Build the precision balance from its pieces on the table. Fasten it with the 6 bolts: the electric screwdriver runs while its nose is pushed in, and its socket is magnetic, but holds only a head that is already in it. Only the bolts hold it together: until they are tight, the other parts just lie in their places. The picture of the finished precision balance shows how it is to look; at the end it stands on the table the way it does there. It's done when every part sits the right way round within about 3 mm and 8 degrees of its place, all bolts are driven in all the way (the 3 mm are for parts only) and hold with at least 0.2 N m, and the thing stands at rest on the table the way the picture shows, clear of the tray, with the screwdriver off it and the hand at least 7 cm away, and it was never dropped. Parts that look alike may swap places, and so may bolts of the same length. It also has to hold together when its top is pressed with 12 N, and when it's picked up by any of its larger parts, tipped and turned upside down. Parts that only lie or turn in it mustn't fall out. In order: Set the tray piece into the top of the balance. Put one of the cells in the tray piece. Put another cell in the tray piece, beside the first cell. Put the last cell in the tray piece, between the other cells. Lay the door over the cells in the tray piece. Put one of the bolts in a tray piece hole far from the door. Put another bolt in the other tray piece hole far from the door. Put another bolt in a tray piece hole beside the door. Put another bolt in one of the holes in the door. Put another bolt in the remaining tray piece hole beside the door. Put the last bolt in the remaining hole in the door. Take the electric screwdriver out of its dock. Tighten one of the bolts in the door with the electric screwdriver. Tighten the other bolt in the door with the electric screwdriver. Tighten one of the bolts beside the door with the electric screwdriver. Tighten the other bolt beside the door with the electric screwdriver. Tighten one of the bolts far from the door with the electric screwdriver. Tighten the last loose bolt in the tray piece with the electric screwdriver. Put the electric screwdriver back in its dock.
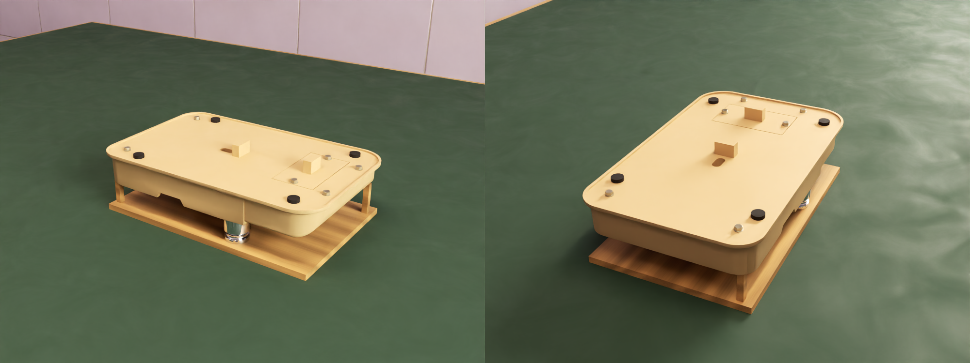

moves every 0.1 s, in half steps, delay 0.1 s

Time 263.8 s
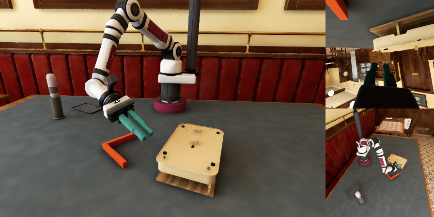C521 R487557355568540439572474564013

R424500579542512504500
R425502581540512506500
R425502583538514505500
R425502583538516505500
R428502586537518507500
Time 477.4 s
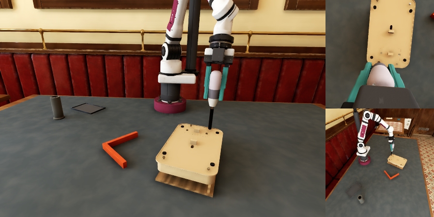C521 R539541381491597478407500536033

hold
hold
hold
R500510500
hold
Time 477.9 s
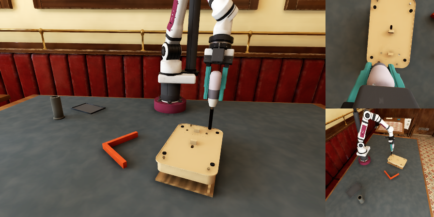C521 R539541381491597478407500536033

hold
R498508502
hold
hold
hold
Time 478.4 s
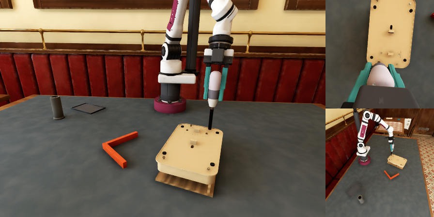C521 R539541381492597478407500536033

hold
hold
hold
hold
hold
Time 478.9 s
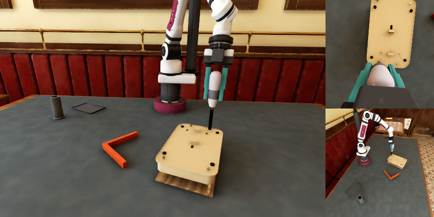C521 R539541381492597478406500535033

hold
hold
hold
hold
hold
hold
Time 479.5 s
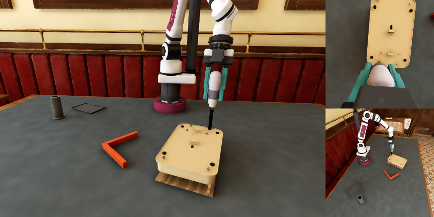C521 R539541381492597478407500536033

R500506500
R504502499501500504500
R509498496502500509500
R514500492505500515500
R518504491506500520500
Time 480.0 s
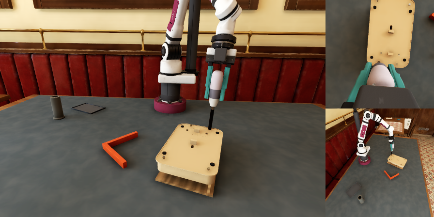C521 R541540380486597480407494536033

R522508490506500522500
R527508489508500522500
R529508489508498522500
R529510489506498520500
R527510489507498518500
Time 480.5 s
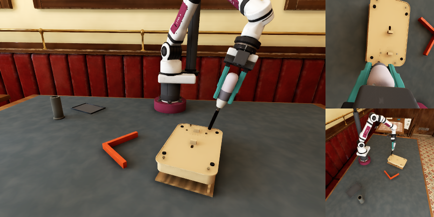C521 R547541378463592489411468534033

R522510490505500515500
R518508491502500509500
R512506492501498504500
R509504494500498502500
R507502497500500502500
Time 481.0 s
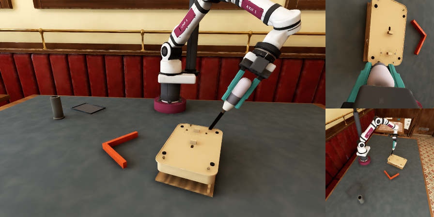C521 R551543376450587494417455532033

R504498499
R502492500
R500484502499500496500
R496476501499500496500
R485468501500500492500
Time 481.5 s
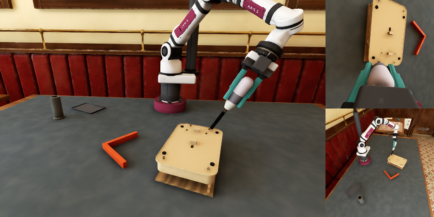C521 R552541376451587493416456532033

R471462504501498486500
R449466508500496480500
R434474514497498473500
R426480522494500468500
R425488528490502467500
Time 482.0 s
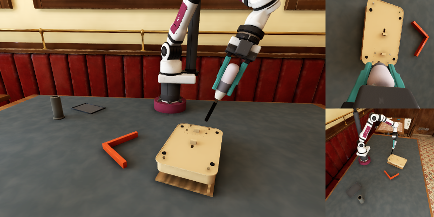C521 R540533378470595490409474531033

R431496529485504471500
R443504530484506477500
R463506521489504486500
R480508510493504493500
R491504504
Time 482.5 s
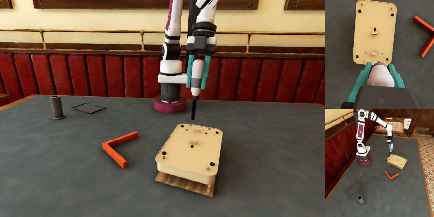C521 R525533385491597478406499535033

hold
hold
hold
hold
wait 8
R502506502
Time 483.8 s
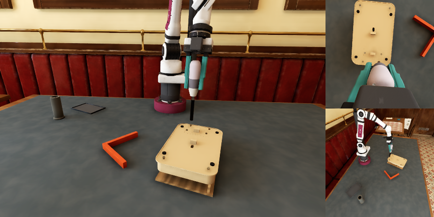C521 R524534385491597478407500536033

R501514506
R501516506
R501514504
R499512504
R500510502
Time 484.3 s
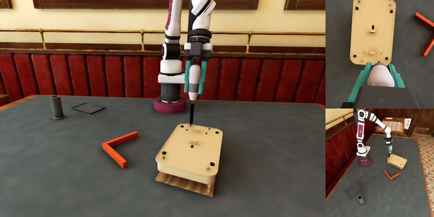C521 R525538386491597478407500536033

R500508500
R500506500
R500508500
R500510498
R498512498
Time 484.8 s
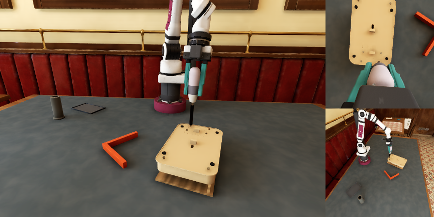C521 R525540386491597478407499536033

R498514500
R500514502
R502516500
hold
R499518504
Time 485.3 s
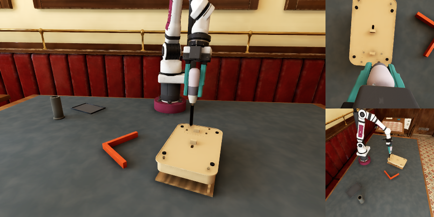C521 R524540386490597478407499536033

hold
hold
hold
hold
hold
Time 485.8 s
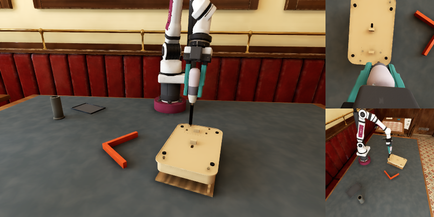C521 R525540386492597477407501536033

hold
R500510502
R502502498
R500498498
R502500500
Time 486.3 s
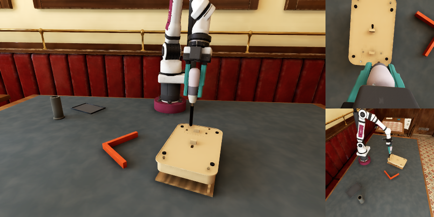C521 R525540386491597478407499536033

R504500503
R503500505
R499500506
R497498504
R496498501
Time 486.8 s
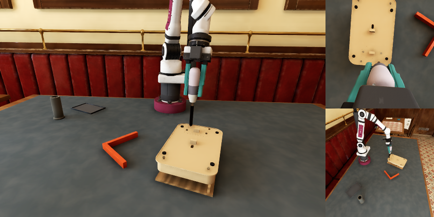C521 R524540387491597477407500536033

R496498499
R498498498
R501498496
hold
R500500498
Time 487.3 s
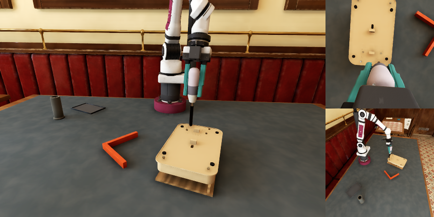C521 R524540386492597478407500536033

hold
R500498500
R500498502
R500496502
R500494502
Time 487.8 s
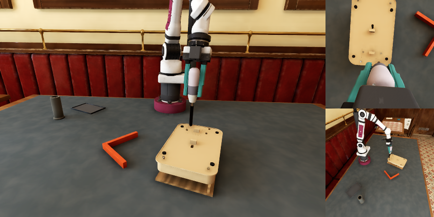C521 R524540386491597478407500536033

R500494502
hold
R500500502
R502504500
R502506500
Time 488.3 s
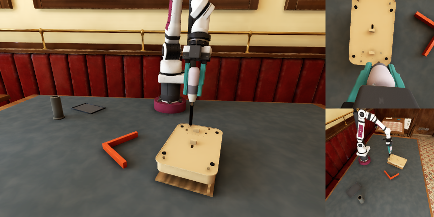C521 R524540386491597477407500536033

R500506500
R500508502
R500508500
R500508500
R500508500
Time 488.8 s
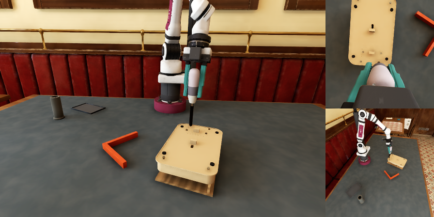C521 R524541386491597478407500536033

R500508500
hold
hold
R500506502
hold
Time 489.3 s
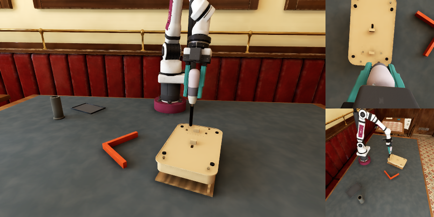C521 R524541386491597478407500536033

hold
hold
hold
R500508502
hold
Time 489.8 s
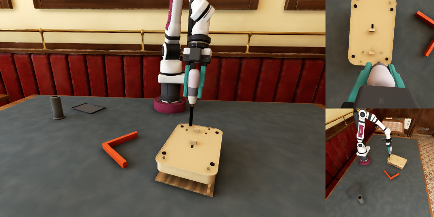C521 R524541386491597477407500536033

hold
R500506500
hold
hold
R502508500
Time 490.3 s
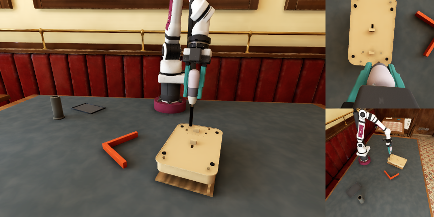C521 R524541386491597478407500536033

hold
hold
hold
R500508502
hold
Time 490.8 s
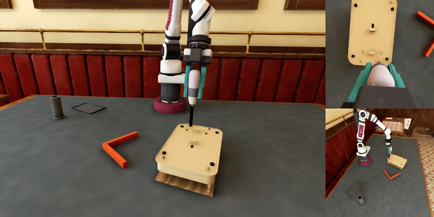C521 R525542386491597477406500535033

hold
hold
hold
hold
hold
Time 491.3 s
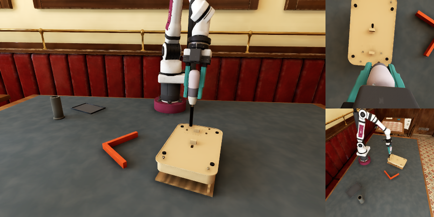C521 R525542386491597477407500536033

hold
hold
hold
hold
hold
hold
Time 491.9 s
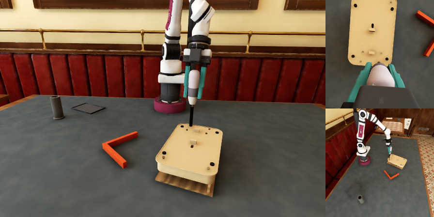C521 R525542386491597477407500536033

R502504498502500502500
R505498497503500505500
R509498496504500509500
R518502493505500515500
R522506492508500520500
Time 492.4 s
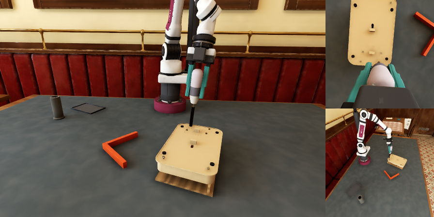C521 R527541385483597481407490536033

R524508490508500522500
R526508491508500522500
R529508489510498522500
R526510491508498520500
R524510490507500516500
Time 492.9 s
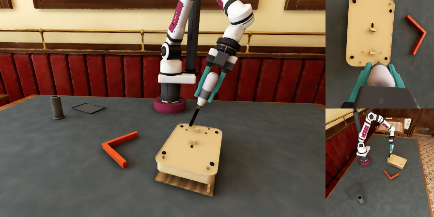C521 R533542383458590490413464534033

R520508492506500511500
R516506493503500507500
R511506496502500502500
R509502498502500502500
R504498499
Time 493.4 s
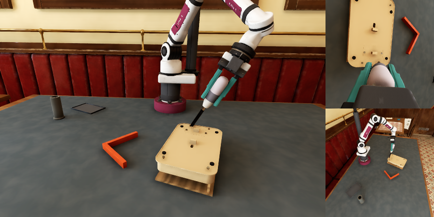C521 R537543382450586494417454532033

R500494498
R498486500
R498476502498500498500
R498468489497500493500
R501462465498502487500
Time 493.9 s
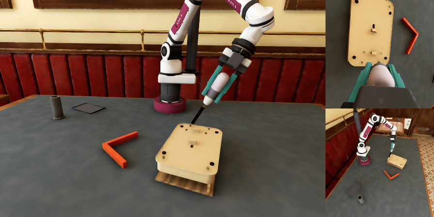C521 R537539381453588493416457533033

R504464440500504482500
R502472415498504477500
R495480399494502476500
R488484392490500476500
R480488392487500475500
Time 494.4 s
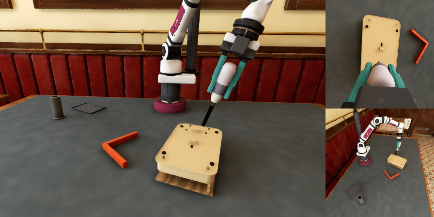C521 R536532358472596493410476536033

R476496395484498477500
R470502401483498480500
R465504408483498482500
R468508424486498487500
R477508451489498492500
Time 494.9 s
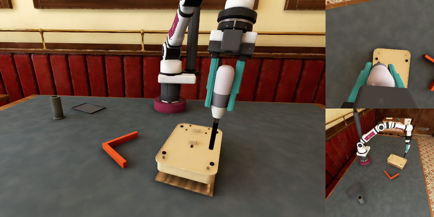C521 R528532333490598481407497536033

R487508475493498497500
R494502491
hold
hold
hold
hold
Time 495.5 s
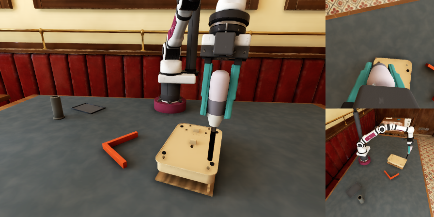C521 R526533330491597478407500536033

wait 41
R499506504
R501514506498500500500
R501516504
R499516504
R498514502
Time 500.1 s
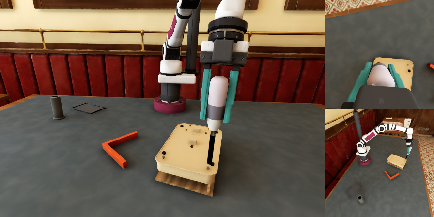C521 R526537331491597477407500536033

R500508502
R500506500
R500506498
R500506500
R500504500
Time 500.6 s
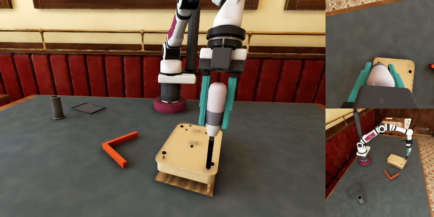C521 R526539331491597477407500536033

hold
R498502502
hold
R500500502
R500498502500500502500
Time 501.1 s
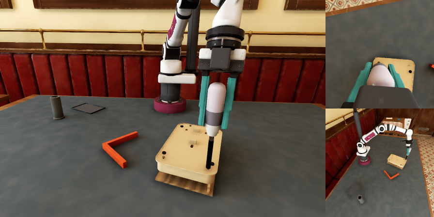C521 R526540331492597477407501536033

R500496502
R500498502
R500500502
R500504502
R500506502
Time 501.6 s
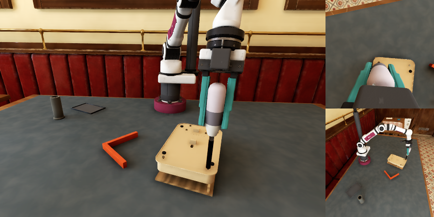C521 R526540331492597476407501536033

R500508502
R498510500
R498510500
R498510500
hold
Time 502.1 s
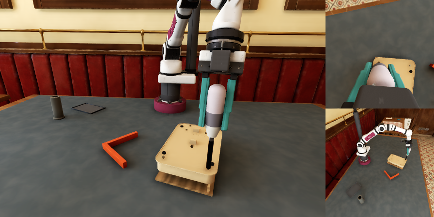C521 R526540331492597476407501536033

R498510500
hold
hold
hold
hold
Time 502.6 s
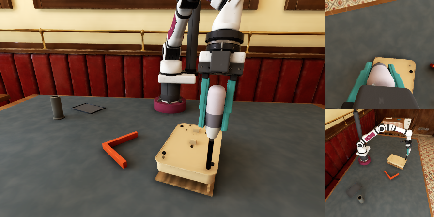C521 R526541331492597476407501536033

hold
hold
hold
R498508500
R498510500
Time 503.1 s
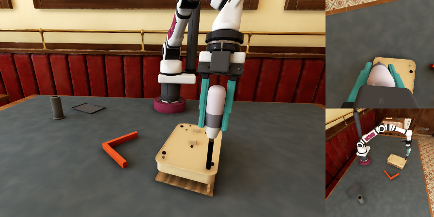C521 R526541331492597476407501536033

hold
R498510500
hold
R500510500
hold
